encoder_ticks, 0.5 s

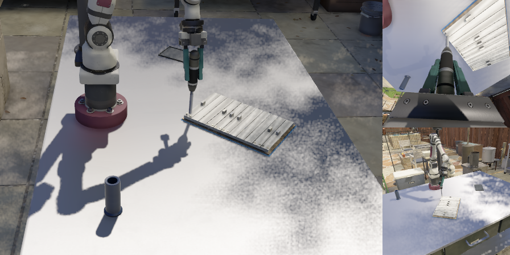R joints -7 7 130 -42 53 96, 290 -50 172, 5 -34 -94, 99 12 0, 31. Camera 69 -1439 925, 13 82 -56, 99 -12 7
1974,2127,3528,1566,2654,3138,31

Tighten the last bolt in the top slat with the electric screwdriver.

1946,2117,3550,1564,2654,3169,0
